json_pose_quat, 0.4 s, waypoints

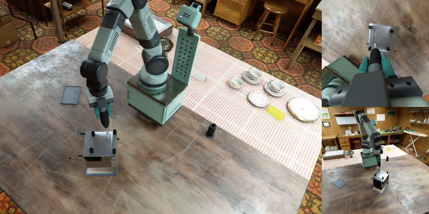R 393 8 349, -1 10 -99, 84 -54 -7, 35. Camera 862 542 1198, -58 -33 -75, -59 80 10
{"arm": {"position": [0.393, 0.008, 0.349], "rotation": [0.049, -0.877, -0.477, -0.019], "gripper": 0.035}}

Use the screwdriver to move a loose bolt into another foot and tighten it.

{"arm": {"position": [0.393, 0.008, 0.346], "rotation": [0.050, -0.877, -0.477, -0.021], "gripper": 0.000}}
